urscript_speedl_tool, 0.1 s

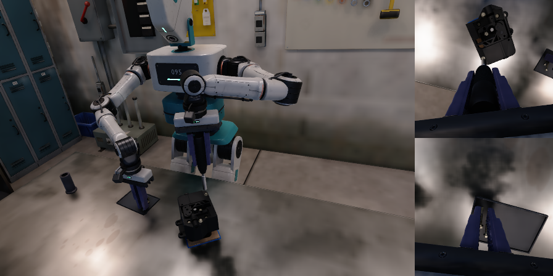R -309 683 747, 1 100 1, -92 0 40, 12. L -62 470 701, 0 100 1, -100 0 -2, 33. Base. Camera 703, -4 48 87, 100 9 0

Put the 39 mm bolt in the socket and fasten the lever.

speedl(in_tool([0.005, 0.002, 0.013, 0.01, -0.24, 0.00]), a=5) # right
rq_move(231) # right
speedl(in_tool([0.000, 0.000, 0.000, 0.00, 0.00, 0.00]), a=5) # left
rq_move(254) # left
set_base([0.000, 0.000, 0.00])
